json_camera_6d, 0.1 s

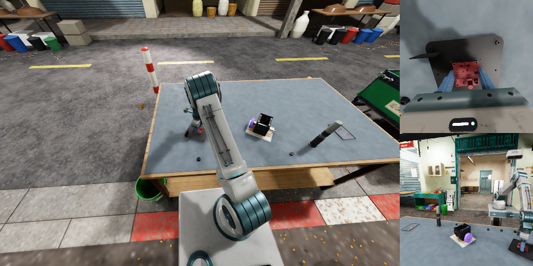R -13 -26 947, 0 63 78, 38 -72 58, 56. Base. Camera 750, 0 -62 -78
{"arm": {"position": [-0.013, -0.026, 0.947], "rotation": [-0.926, -0.292, 0.238, 0.377, -0.722, 0.580], "gripper": 0.056}, "base": [0.000, 0.000, 0.000]}

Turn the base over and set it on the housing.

{"arm": {"position": [0.008, -0.043, 0.926], "rotation": [-0.950, -0.240, 0.198, 0.311, -0.741, 0.595], "gripper": 0.045}, "base": [0.000, 0.000, 0.000]}
